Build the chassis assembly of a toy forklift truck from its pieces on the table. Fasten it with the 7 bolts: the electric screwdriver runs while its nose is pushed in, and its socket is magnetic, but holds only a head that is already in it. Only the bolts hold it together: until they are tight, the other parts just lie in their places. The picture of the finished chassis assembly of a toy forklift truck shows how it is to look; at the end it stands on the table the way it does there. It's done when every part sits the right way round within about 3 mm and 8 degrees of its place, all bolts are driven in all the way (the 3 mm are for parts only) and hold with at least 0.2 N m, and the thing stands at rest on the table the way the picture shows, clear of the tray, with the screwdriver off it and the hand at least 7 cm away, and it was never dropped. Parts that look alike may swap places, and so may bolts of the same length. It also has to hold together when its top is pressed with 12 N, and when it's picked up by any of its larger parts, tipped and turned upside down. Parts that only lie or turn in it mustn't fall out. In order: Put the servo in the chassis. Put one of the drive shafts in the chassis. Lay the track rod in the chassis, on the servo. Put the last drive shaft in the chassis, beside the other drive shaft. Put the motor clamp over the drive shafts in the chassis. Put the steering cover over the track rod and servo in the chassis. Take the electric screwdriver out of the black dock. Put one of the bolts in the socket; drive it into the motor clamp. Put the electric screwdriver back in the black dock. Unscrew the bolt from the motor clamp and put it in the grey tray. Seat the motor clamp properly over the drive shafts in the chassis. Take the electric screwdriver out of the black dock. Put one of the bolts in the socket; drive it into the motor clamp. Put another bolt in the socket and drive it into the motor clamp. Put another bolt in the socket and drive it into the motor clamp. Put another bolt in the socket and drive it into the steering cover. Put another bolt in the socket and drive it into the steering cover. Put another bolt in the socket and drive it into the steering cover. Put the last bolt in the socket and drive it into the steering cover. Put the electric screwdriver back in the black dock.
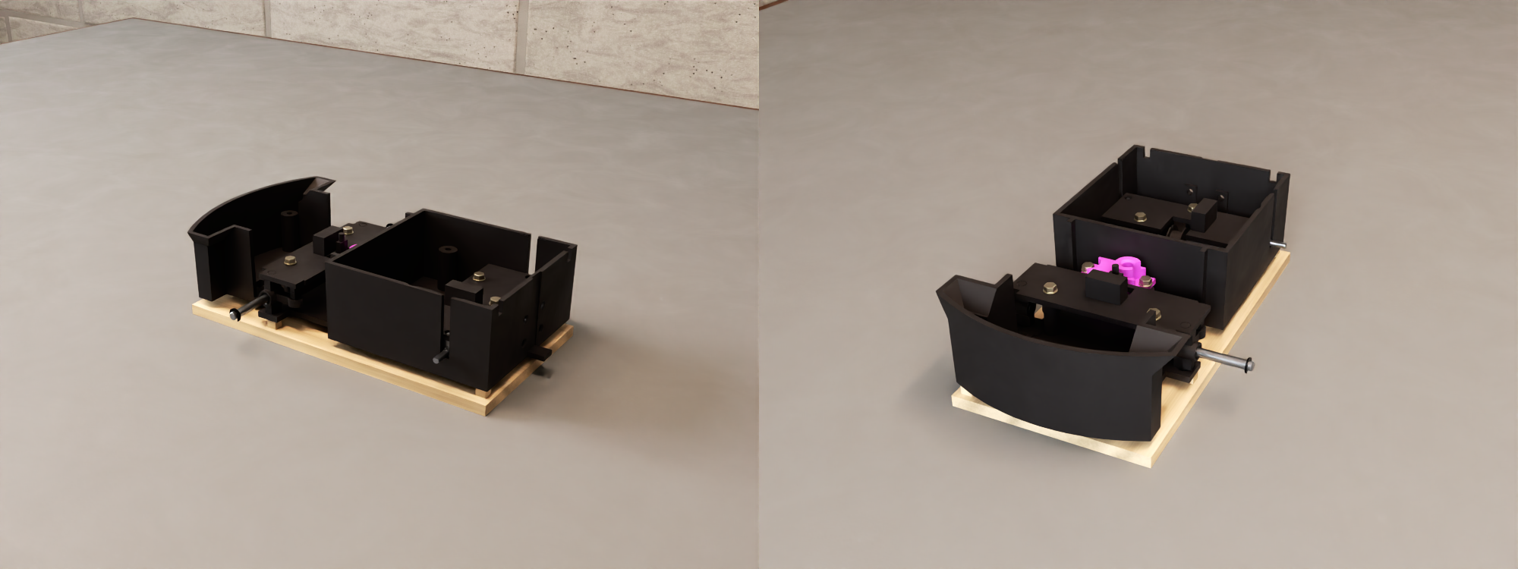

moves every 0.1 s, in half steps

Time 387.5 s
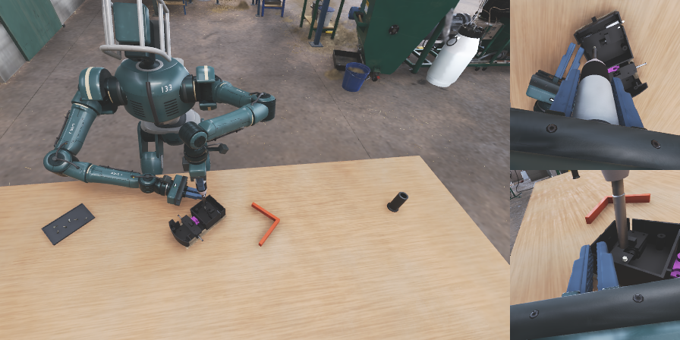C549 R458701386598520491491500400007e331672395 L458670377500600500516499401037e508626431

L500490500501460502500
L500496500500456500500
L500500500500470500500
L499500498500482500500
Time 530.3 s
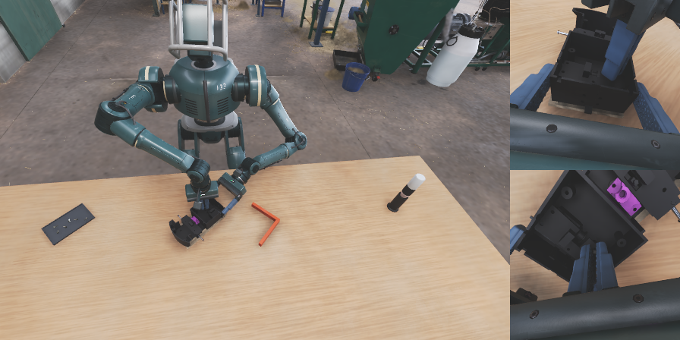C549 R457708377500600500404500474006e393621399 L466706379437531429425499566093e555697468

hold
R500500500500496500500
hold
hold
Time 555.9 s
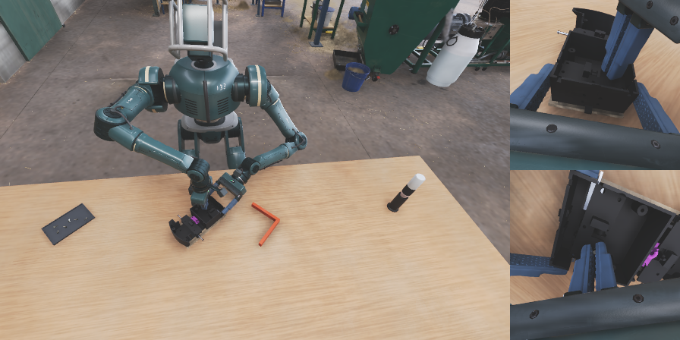C549 R458708377501600499486499401004e390626398 L466706379437531429425499566093e556697468

R497500499501488502500
R499500498501488502500
R499500498500488500500
R497500499500488500500
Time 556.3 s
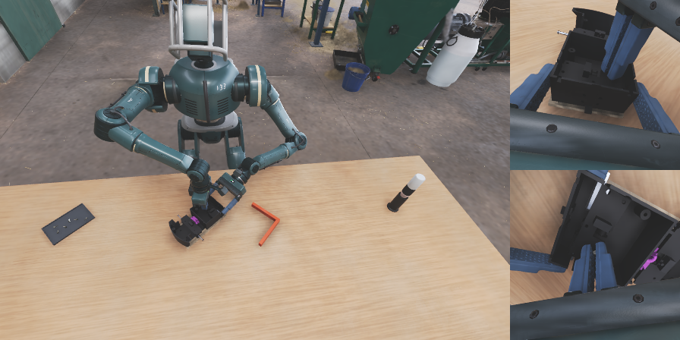C549 R458708377501600500494500400004e390627398 L466706379437531429425499566093e555698468

R498500501500488500500
R498500501500488500500
R498500501501486502500
R498500501501486502500
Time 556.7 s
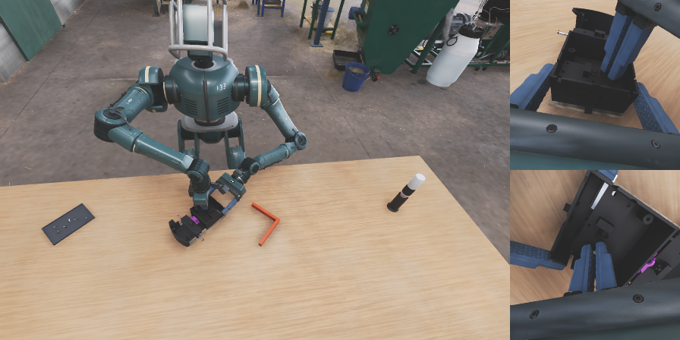C549 R458708377501600500503500400004e389627398 L466706379437531429425499566093e555698468

hold
R498500501498496501500
hold
hold
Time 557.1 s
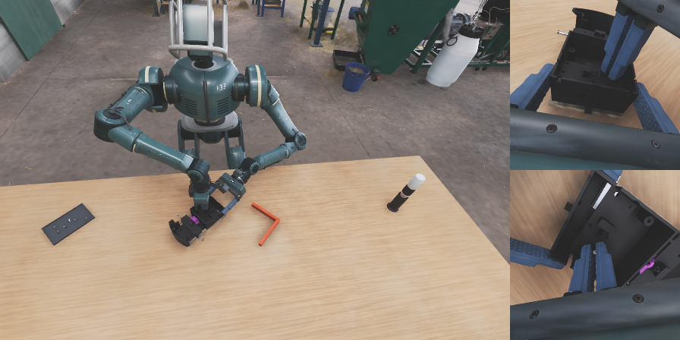C549 R457708377501600499507499400005e389627398 L466706379437531429425499566093e555698468

hold
hold
hold
hold
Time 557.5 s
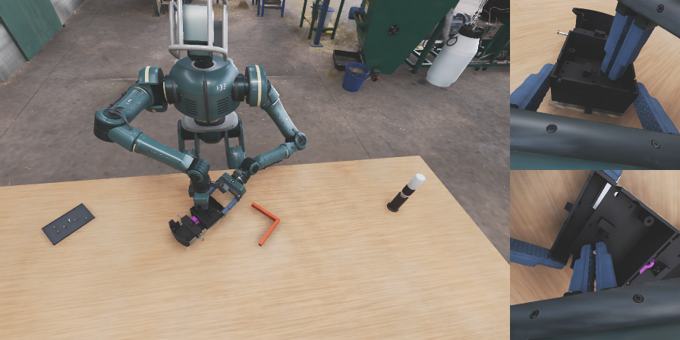C549 R457708377501600499507499400005e389627398 L466706379437531429425499566093e555698468

hold
hold
hold
hold
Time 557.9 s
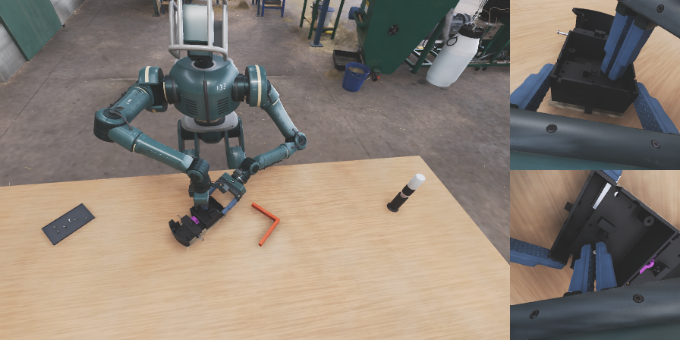C549 R457708377501600499507499400004e389627398 L466706379437531429425499566093e555698468

hold
hold
hold
hold
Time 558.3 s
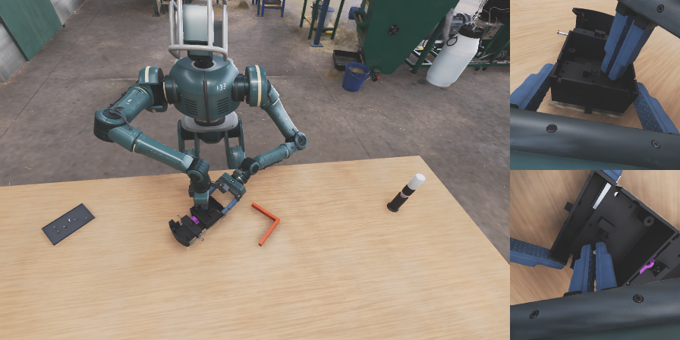C549 R457708377501600499507499400004e389627398 L466706379437531429425499566093e555698468

hold
hold
hold
hold
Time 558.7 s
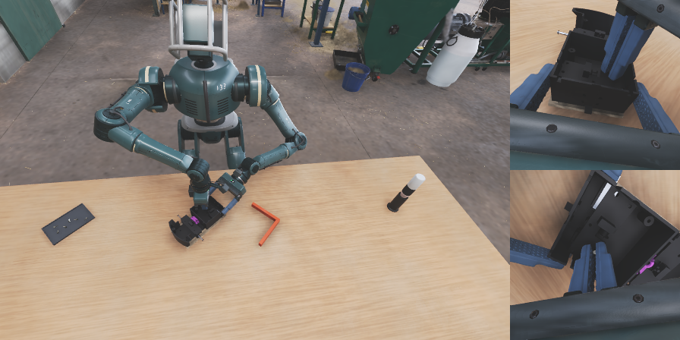C549 R457708377501600499507499400004e389627398 L466706379437531429425499566093e555698468

hold
hold
hold
hold
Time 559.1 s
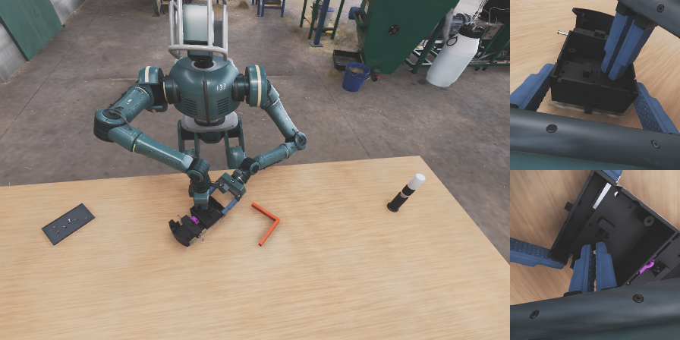C549 R457708377501600499507499400004e389627398 L466706379437531429425499566093e555698468

hold
hold
hold
hold
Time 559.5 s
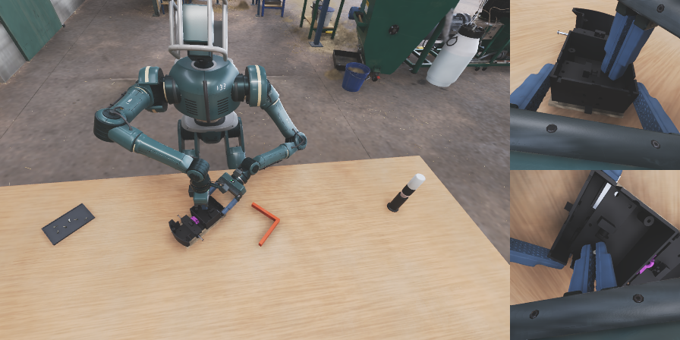C549 R457708377501600499507499400004e389627398 L466706379437531429425499566093e555698468

hold
hold
hold
hold
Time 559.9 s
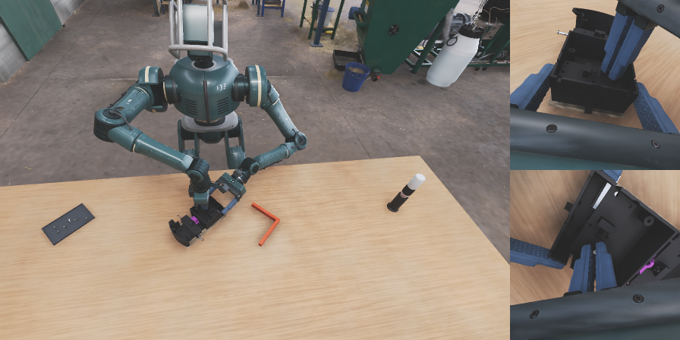C549 R457708377501600499507499400004e389627398 L466706379437531429425499566093e555698468

hold
hold
hold
R500500500
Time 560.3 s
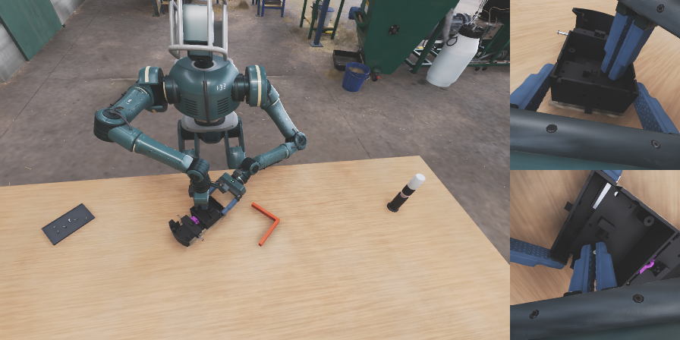C549 R457708377501600499507499400004e389627398 L466706379437531429425499566093e555698468

hold
hold
hold
hold
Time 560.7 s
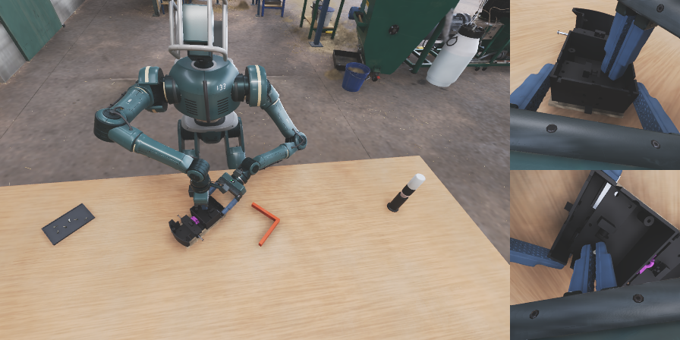C549 R457708377501600499507499400004e389627398 L466706379437531429425499566093e555697468

hold
hold
hold
hold
